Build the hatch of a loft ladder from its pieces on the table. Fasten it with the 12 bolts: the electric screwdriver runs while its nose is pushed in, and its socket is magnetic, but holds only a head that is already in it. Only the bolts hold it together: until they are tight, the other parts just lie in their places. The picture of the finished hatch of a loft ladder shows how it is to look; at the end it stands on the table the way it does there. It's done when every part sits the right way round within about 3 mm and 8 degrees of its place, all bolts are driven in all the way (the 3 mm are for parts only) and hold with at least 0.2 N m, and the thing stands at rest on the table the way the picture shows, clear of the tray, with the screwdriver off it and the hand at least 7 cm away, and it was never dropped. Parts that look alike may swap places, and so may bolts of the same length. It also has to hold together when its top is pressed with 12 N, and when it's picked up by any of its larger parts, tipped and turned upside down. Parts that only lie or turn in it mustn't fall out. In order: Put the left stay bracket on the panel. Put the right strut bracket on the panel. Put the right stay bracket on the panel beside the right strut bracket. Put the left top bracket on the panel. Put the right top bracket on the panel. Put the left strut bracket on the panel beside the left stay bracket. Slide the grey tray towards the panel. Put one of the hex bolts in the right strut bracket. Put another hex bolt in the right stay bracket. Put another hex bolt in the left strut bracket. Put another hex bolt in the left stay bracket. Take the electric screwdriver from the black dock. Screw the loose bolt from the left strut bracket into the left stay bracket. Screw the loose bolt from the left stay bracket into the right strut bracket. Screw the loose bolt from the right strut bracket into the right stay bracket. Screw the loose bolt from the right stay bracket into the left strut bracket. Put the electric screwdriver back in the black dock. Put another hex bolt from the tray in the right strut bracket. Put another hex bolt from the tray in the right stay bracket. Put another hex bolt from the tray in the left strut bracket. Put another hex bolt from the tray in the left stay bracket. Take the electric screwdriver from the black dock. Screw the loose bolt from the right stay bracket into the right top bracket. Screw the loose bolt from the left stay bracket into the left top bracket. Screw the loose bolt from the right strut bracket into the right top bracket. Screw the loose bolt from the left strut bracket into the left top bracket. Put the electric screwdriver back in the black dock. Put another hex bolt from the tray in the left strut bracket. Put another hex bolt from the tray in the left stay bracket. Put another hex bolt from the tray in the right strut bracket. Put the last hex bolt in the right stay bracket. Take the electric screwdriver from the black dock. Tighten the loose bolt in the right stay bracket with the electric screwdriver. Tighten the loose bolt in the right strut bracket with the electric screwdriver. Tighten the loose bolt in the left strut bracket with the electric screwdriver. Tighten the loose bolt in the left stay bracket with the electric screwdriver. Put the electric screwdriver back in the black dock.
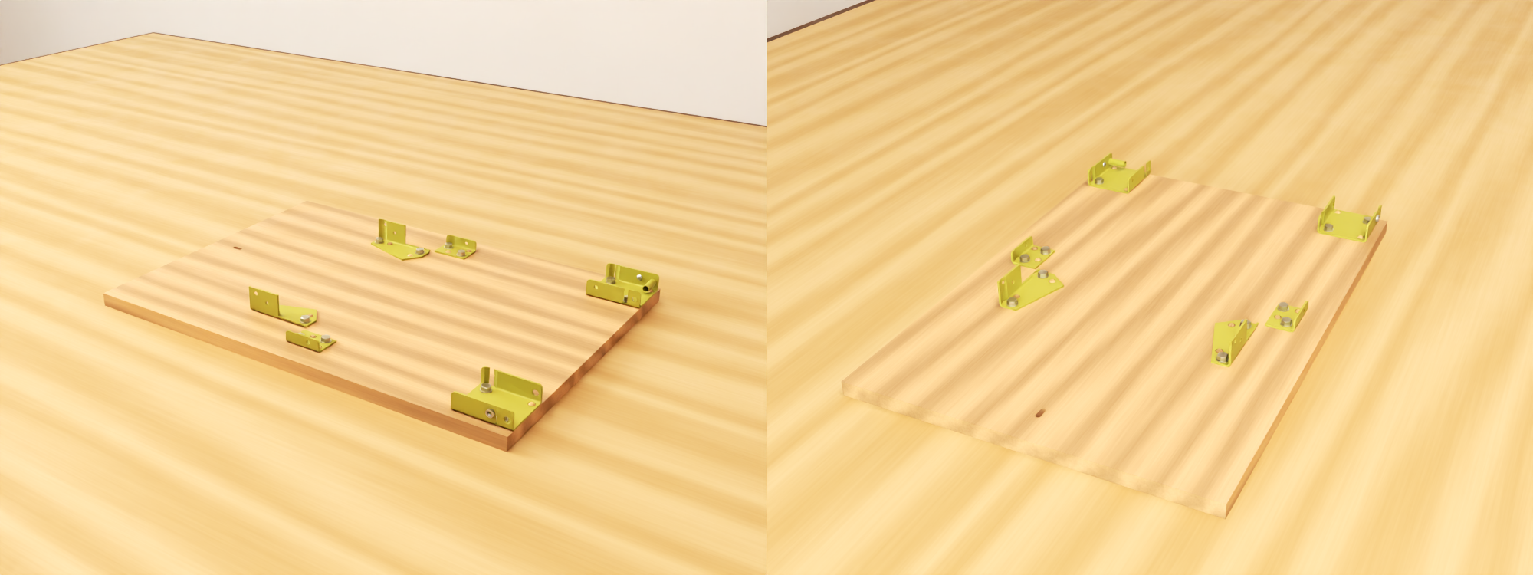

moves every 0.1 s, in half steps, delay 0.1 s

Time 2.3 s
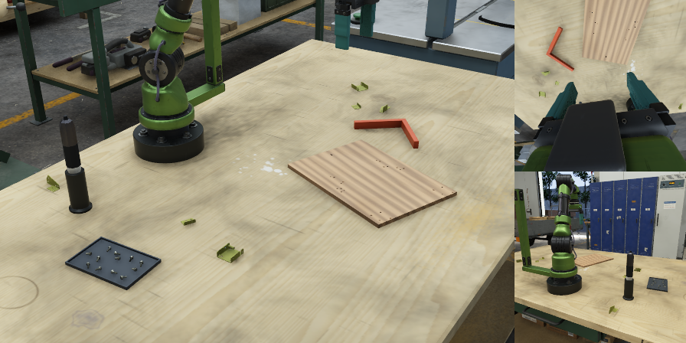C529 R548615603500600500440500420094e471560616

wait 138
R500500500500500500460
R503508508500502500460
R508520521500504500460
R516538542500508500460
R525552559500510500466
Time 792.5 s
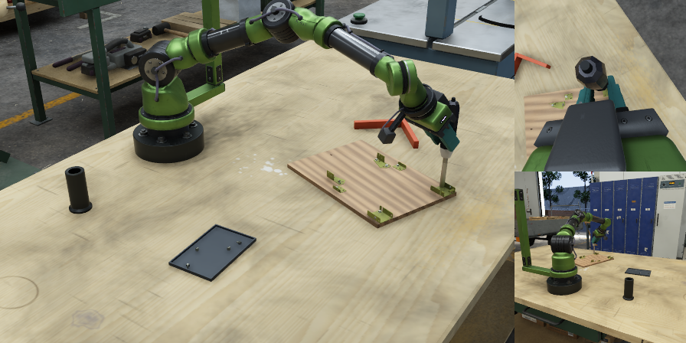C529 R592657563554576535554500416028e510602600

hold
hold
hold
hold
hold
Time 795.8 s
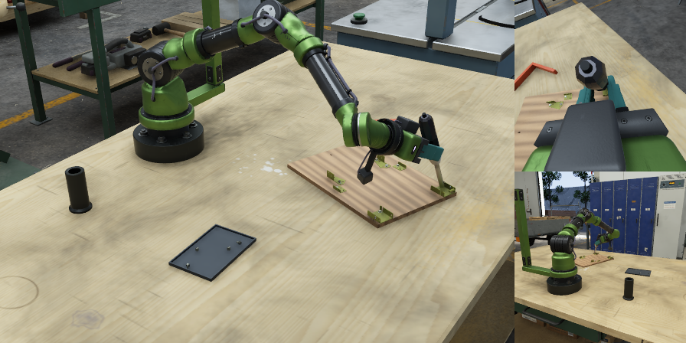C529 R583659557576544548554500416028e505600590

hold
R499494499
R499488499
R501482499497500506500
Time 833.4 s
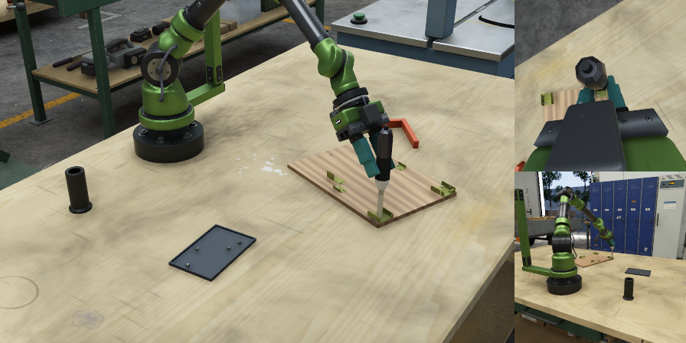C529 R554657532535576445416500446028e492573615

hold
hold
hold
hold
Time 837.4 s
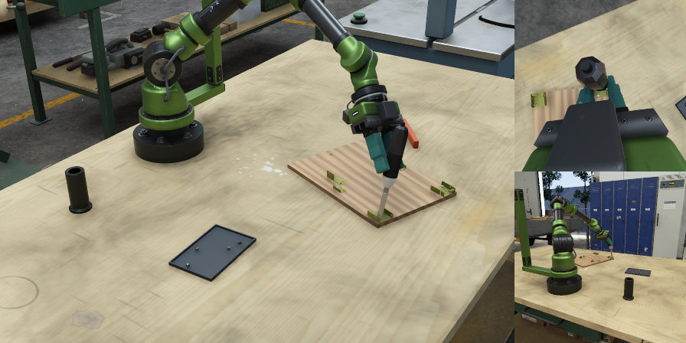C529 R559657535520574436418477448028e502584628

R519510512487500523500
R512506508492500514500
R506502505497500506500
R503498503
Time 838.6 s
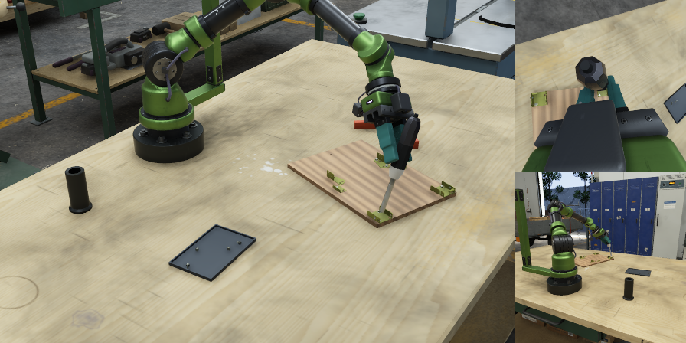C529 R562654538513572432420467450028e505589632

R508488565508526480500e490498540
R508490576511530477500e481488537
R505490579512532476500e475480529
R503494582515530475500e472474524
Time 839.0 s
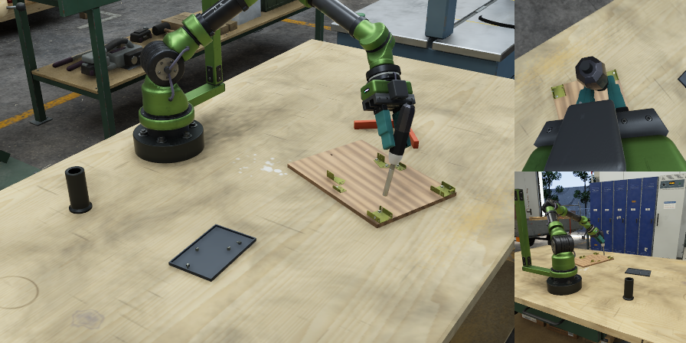C529 R564652552511575434408482464028e502588640

R500496582518530475500e466464512
R494500582520530475500e460454496
R491502580520530475500e459452486
R491506568518526478500e464462486
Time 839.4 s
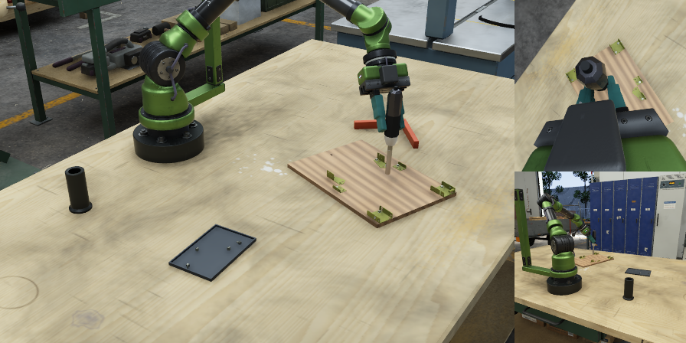C529 R564651570511580442401504485028e495580643

R493508554515520484500e476474488
R495506531510512490500
R498502511e494492492
R499500504
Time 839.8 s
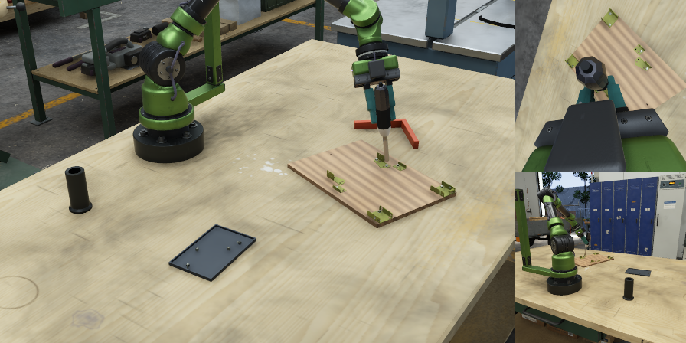C529 R562653581514585449401517502028e489574641

hold
hold
hold
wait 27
R500502500
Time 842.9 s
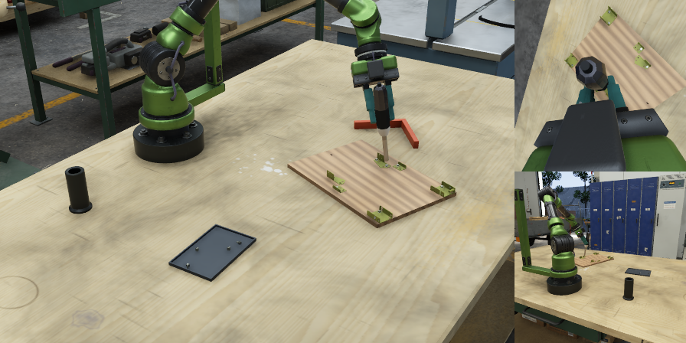C529 R562653582514585449402517502028e489573640

R500506503
R502508504e501500493
R502508504
R501506501
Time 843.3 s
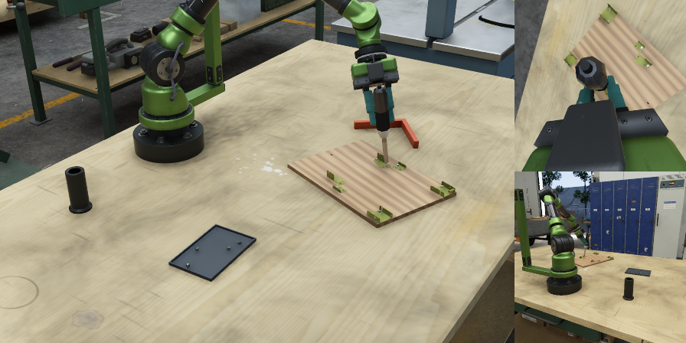C529 R562655582514585449401517502028e489573639

R501506501e501498490
hold
R500502500
Re501498490
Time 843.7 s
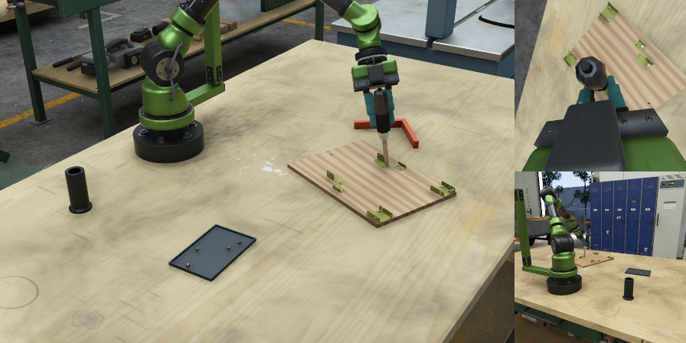C529 R563656582514585449402517502028e489573638

R500502500
R499502499
Re498496487
R497502497
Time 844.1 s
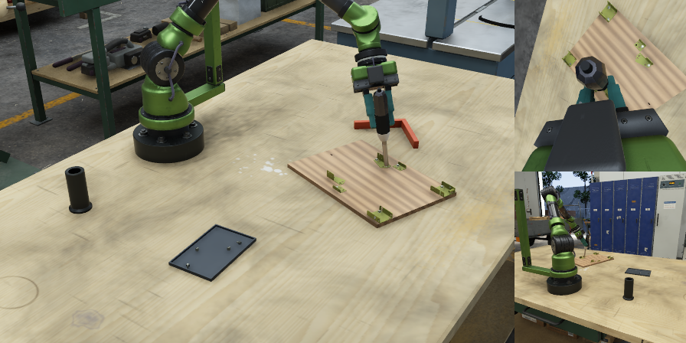C529 R562656582514585449402517502028e489573636

hold
hold
hold
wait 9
R494502497500502497500e494494492
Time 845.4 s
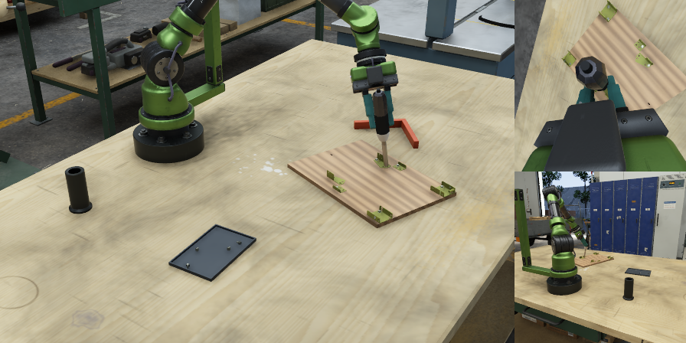C529 R562657582514585449402518502028e489572634

R483504495501504484500
R476508494505504474500e463470484
R473512491509502476500
R476512488513502477500e468476467
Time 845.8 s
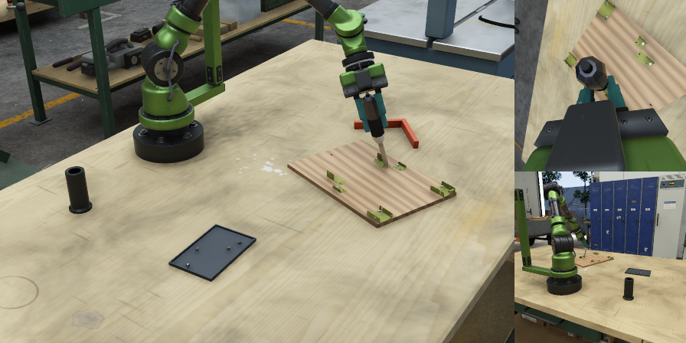C529 R558658581526584452405532505028e484568632

R480514489515502478500
R484514491514502483500
R487510493509500487500
R491506495504500493500
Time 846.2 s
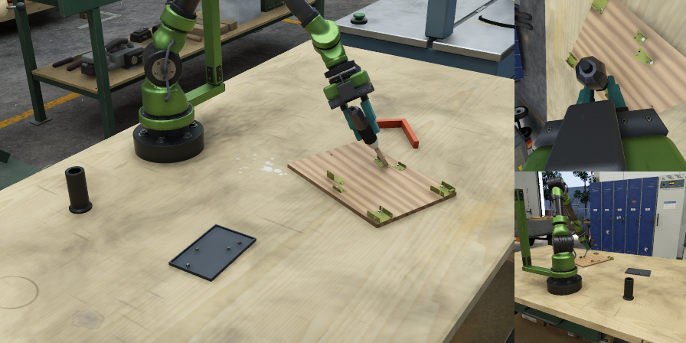C529 R554661579540583462412547510028e477563626

R499502499
R504498501497500506500
R509494503493500513500
R509492505491500516500
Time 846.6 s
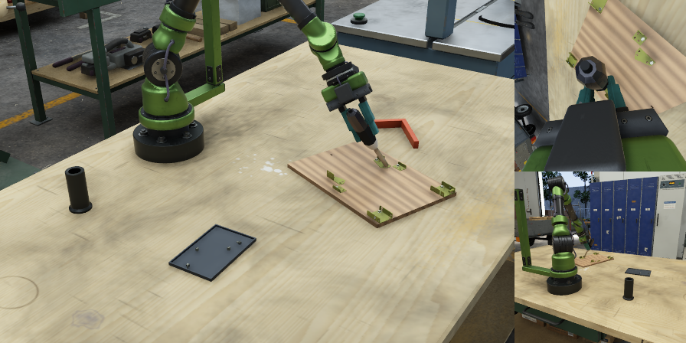C529 R555661579540583462412547510028e477563625

R506492505492500512500
R503494503493500507500
R500494500
R499494499
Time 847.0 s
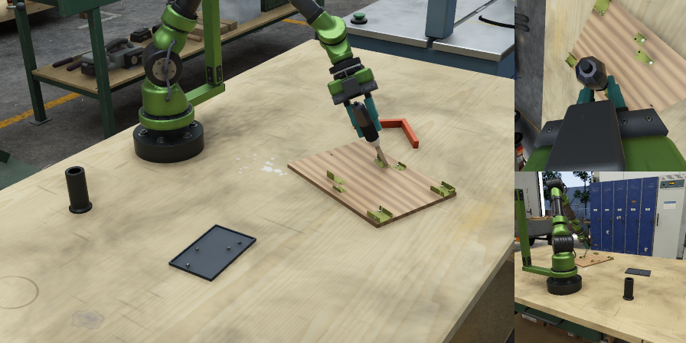C529 R556659580534584458409541508028e479564627

R497492497
R497492497
R497492497
R496488499
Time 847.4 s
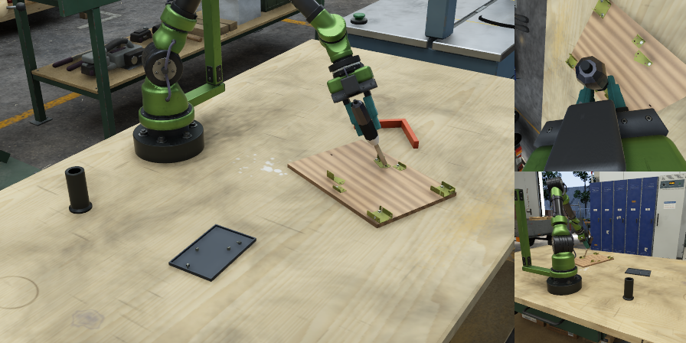C529 R555658579533584457409540508028e478563627

R496486499
R494486497
R496488496
R497492497
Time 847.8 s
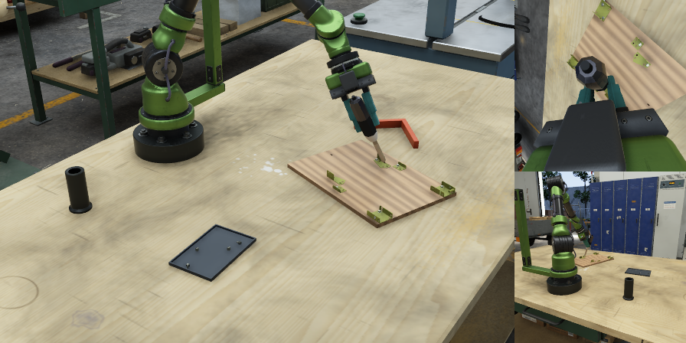C529 R554655579534584457409540508028e476562626

hold
hold
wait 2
R500498500
hold
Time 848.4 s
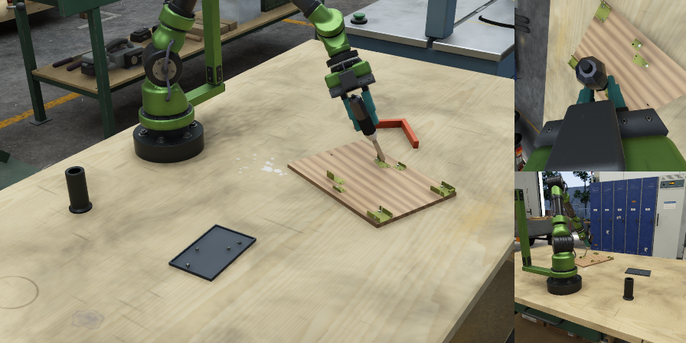C529 R554655579534584457409540508028e475562626

hold
hold
hold
hold
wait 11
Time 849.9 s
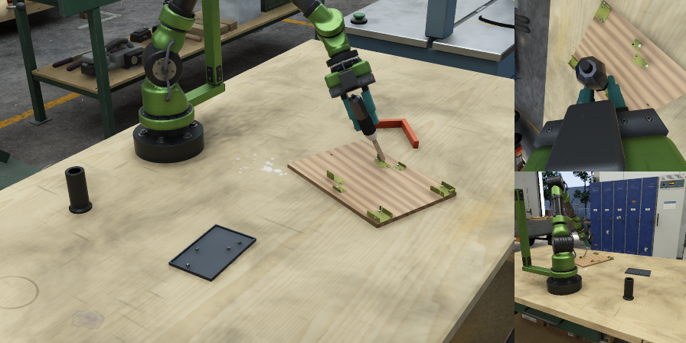C529 R554655579534584457409541508028e475562626

hold
hold
hold
hold
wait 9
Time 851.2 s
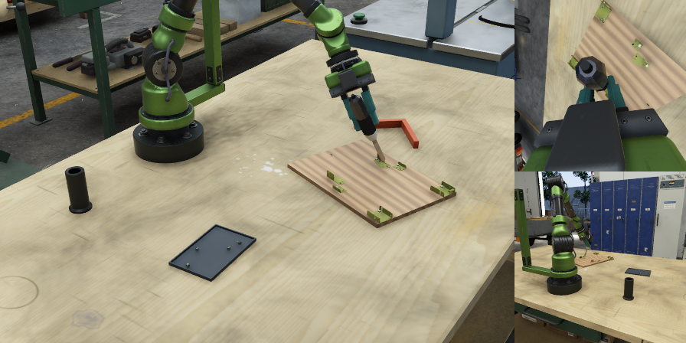C529 R554655579534584457409541508028e475562626

hold
hold
hold
hold
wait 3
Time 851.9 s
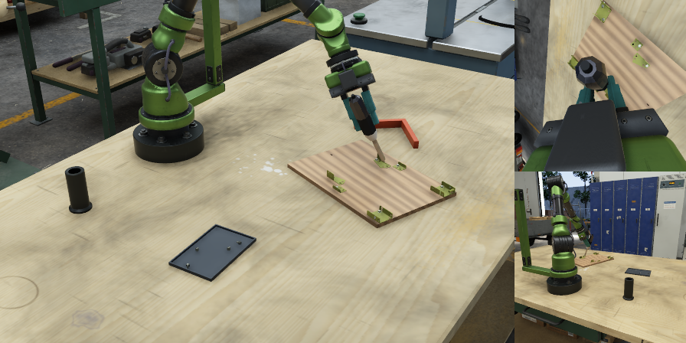C529 R554655579534584457409541508028e475562626

R510498495496496504500
R522496488493492507500
R540492477486486512500
R557488468481480518500
R567490464477474519500
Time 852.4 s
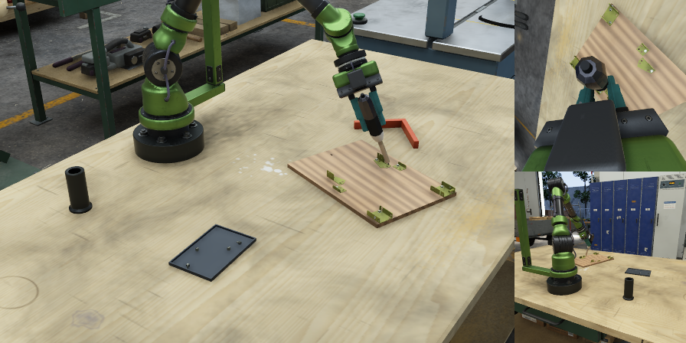C529 R559654576532583455407536500028e479564626

R571490462477472519500
R571492460478470518500
R568494457481468518500
R566496455482468516500
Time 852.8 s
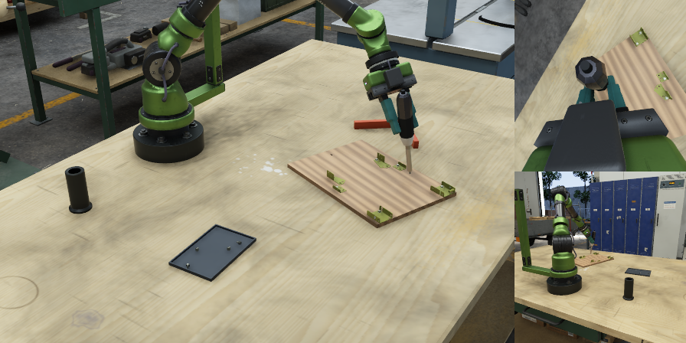C529 R574652568529580447405519476028e492573623

R564498455482468513500
R555502461486470512500
R541504470489476509500
R523502481493486504500
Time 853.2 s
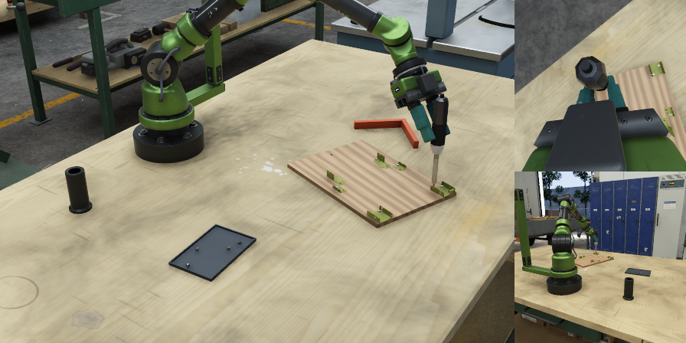C529 R587653558533577445412504453028e500582615

R511500491497492500500
hold
R500498500500500500500
hold
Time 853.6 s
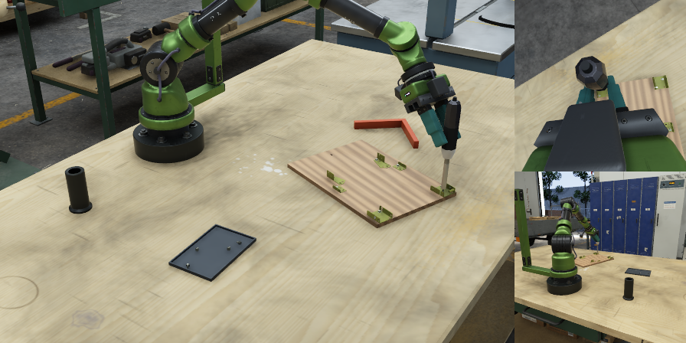C529 R591653555535576445416500446028e502584613

hold
hold
hold
hold
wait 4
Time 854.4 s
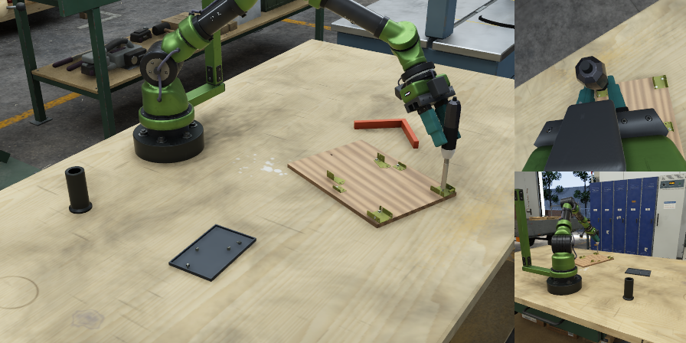C529 R591653555535576445415500447028e502584613

hold
hold
hold
hold
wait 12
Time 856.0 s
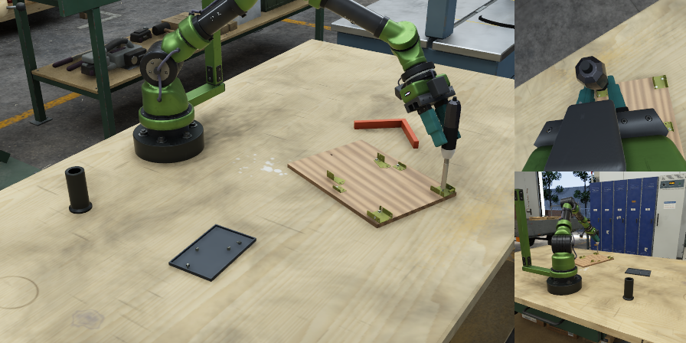C529 R591653555535576445415500447028e502584613

R500500500
R500502500
R500504500
R499504499
R499504499
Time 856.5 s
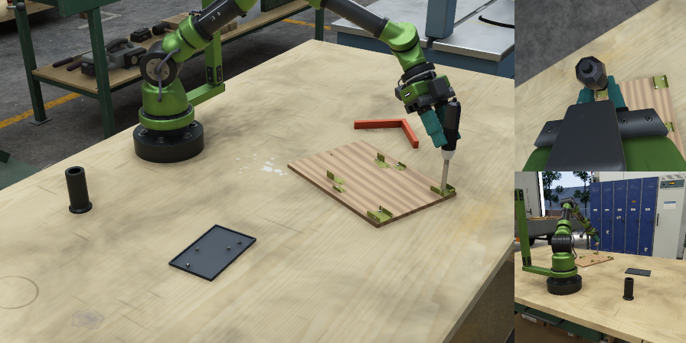C529 R591654555535576445415500447028e502584613

R499504499
R500504500
R499504501
hold
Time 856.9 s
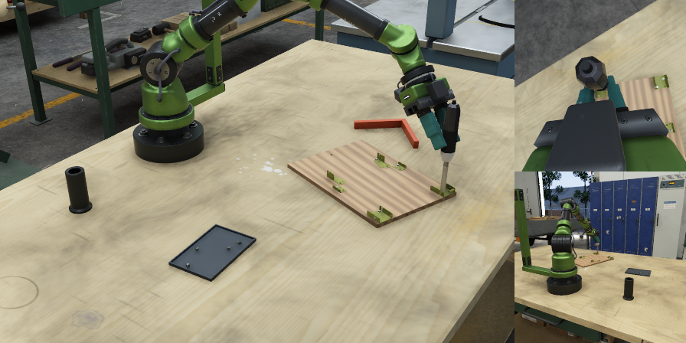C529 R591655555535576445415500447028e502584613

R500500500
R503500500
R500502500
R500502500
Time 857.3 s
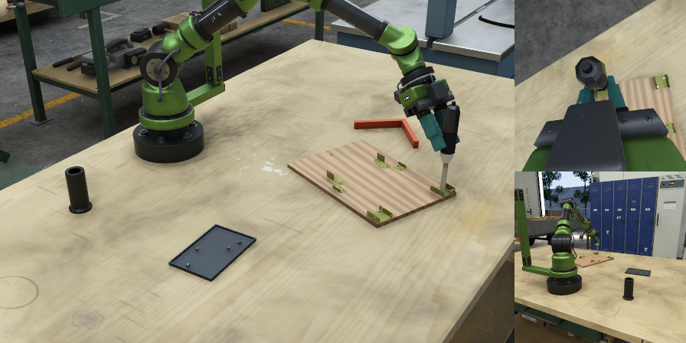C529 R591656555535576445415500447028e502585613

hold
hold
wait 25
R499500501
R500502500
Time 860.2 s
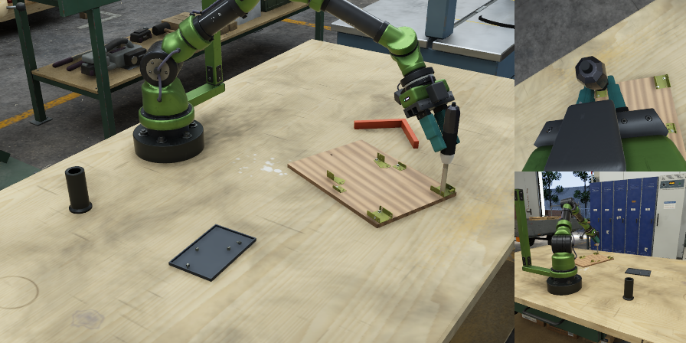C529 R591656555535576445415500447028e503585613

R500504500
hold
R500506500
R500508500
R500508500
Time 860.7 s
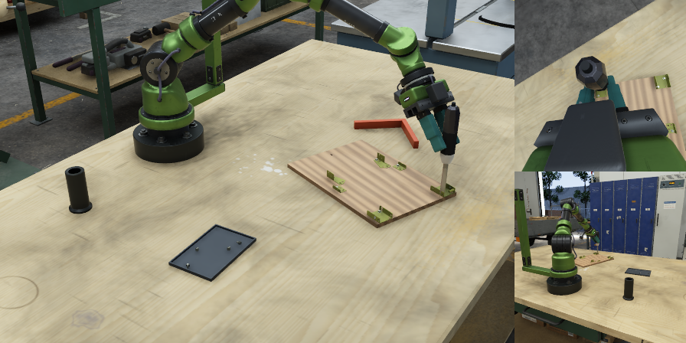C529 R591656555535576445415500447028e503585613

R500508500
R501510499
hold
hold
R500510500
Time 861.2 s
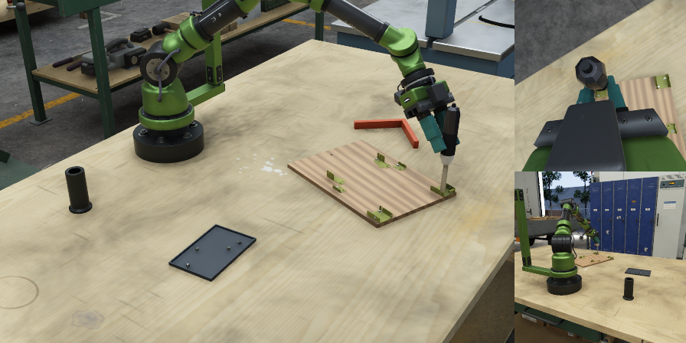C529 R591656555535576445415500447028e503585613

R499510501
hold
hold
R499510499
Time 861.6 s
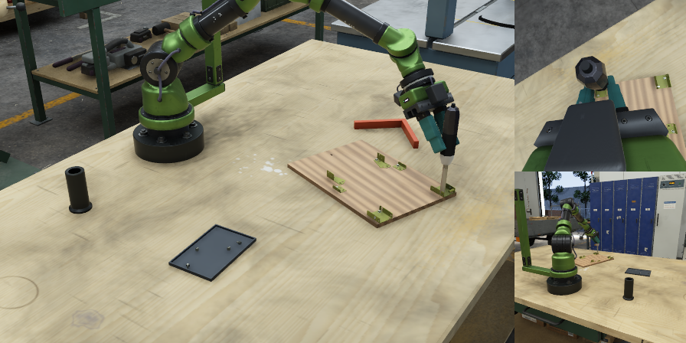C529 R591657556535576445415500447028e503585613

hold
R500510497
hold
hold
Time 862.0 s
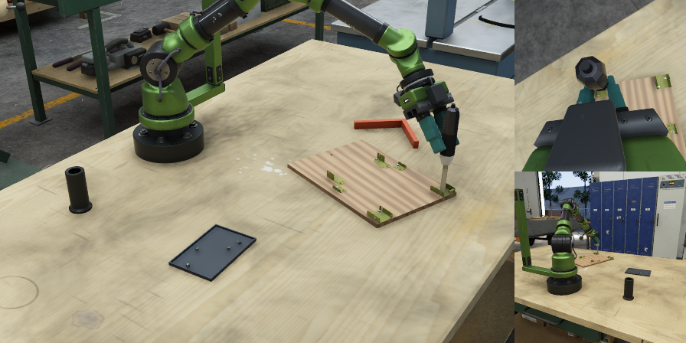C529 R591657555535576445416500446028e503585613

hold
R500510500
R501510501
R499508501
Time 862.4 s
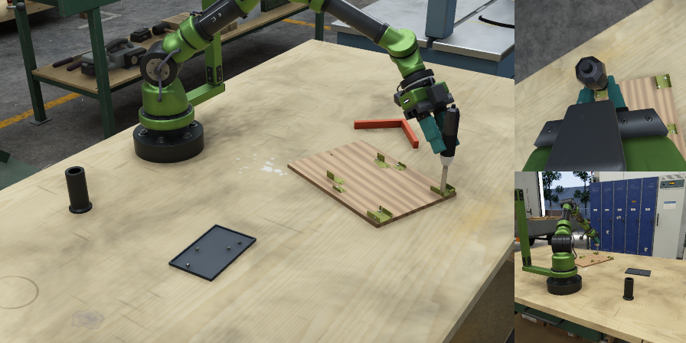C529 R591657555535576445416500447028e503585613

hold
R497510500
R499510499
hold
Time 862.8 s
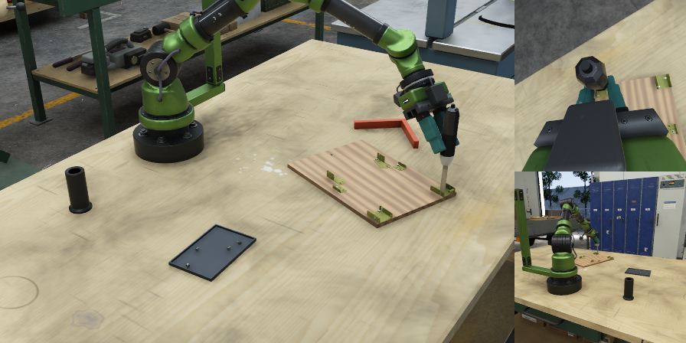C529 R590657556535576445416500447028e503585614

R500510497
hold
R500510500
hold
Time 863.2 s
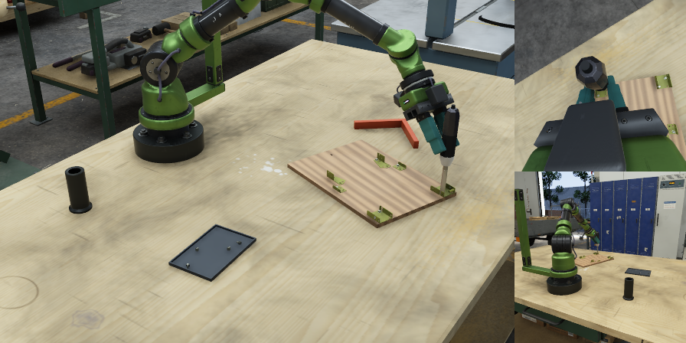C529 R591657555535576445416500446028e503585613

hold
hold
hold
hold
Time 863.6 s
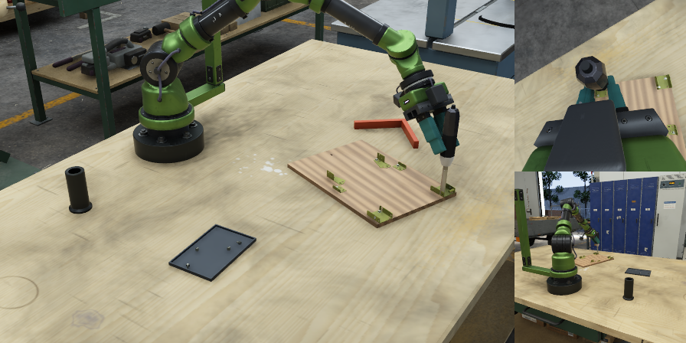C529 R591657555535576445416500446028e503585613

R499510499
hold
hold
hold
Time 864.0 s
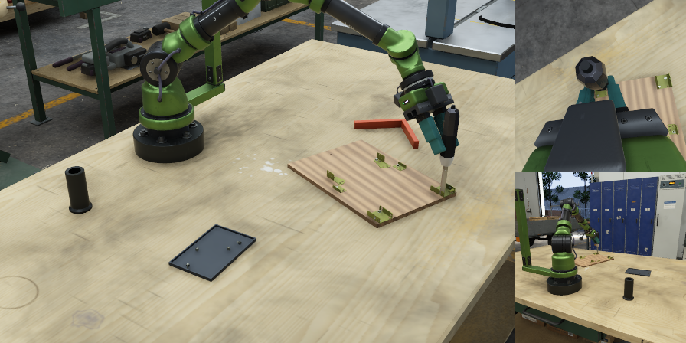C529 R591657555535576445416500446028e503585613

hold
hold
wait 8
R500506500
R500504500
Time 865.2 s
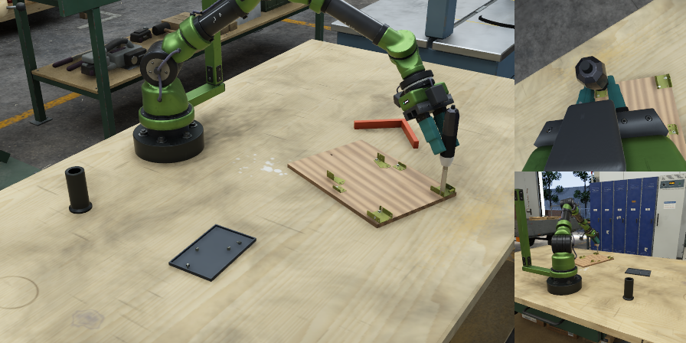C529 R591657555535576445416500446028e503585613

R500502500
R499500499
R500500500
hold
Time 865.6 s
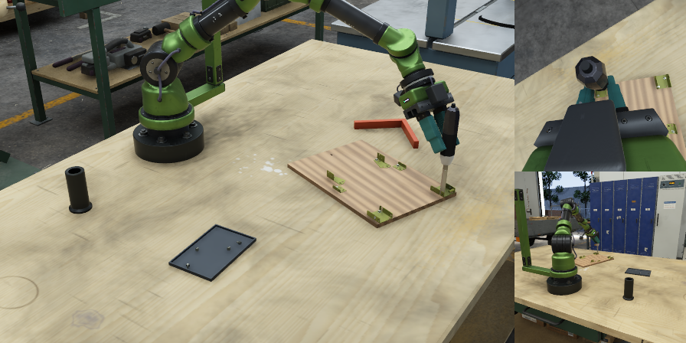C529 R591657555535576445416500446028e503585613

hold
hold
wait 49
R501502501499500501500
R503502508493500504500
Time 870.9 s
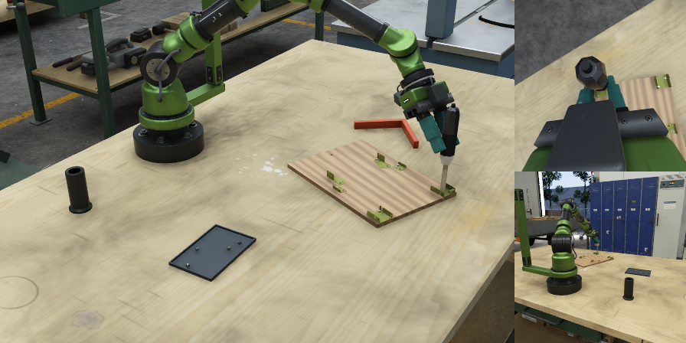C529 R591657555535576445415500447028e503585613

R505504515485500508500
R508506521478500509500
R508508524473500511500
R509508525472500512500
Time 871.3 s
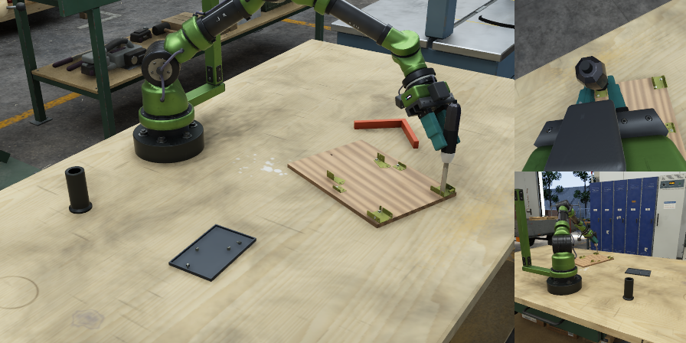C529 R592657559531569435416488448028e505588620

R509508525472500515500
R509510522474500514500
R508510518479500511500
R505506513486500506500
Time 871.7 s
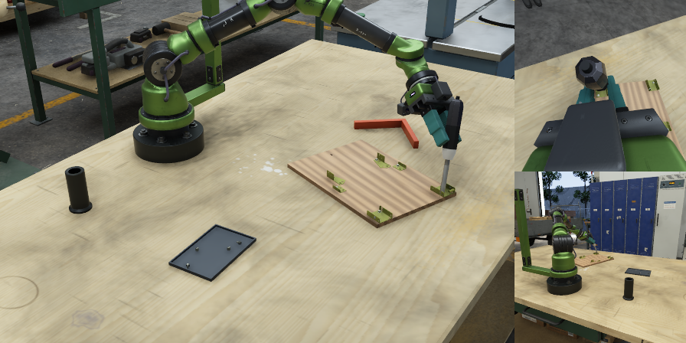C529 R594658564525556421418469452028e510597630

R502504504494500503500
R500498500
R500496500
R500490500503500500500
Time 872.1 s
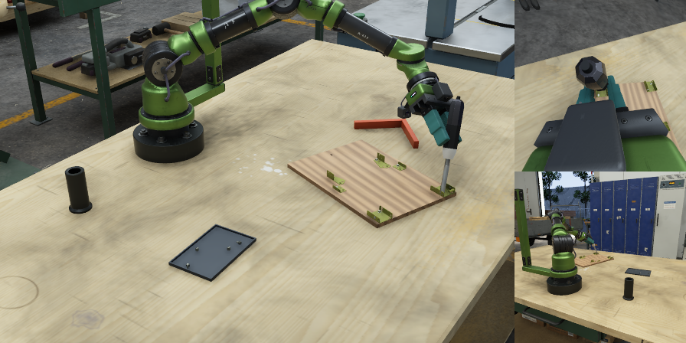C529 R595659566524553419418466454028e511600632

R500484500504500498500
R498478496510500495500
R496476493513500495500
R490472490507504496500
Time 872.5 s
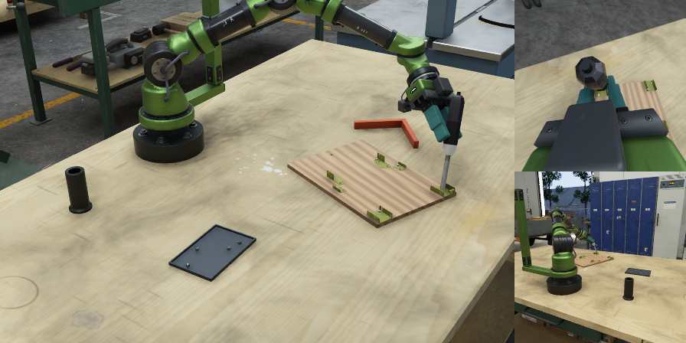C529 R594656565525557422418470452028e510597631

R483464489501508496500
R468444481498512496500
R455426475497516497500
R448420473497520497500
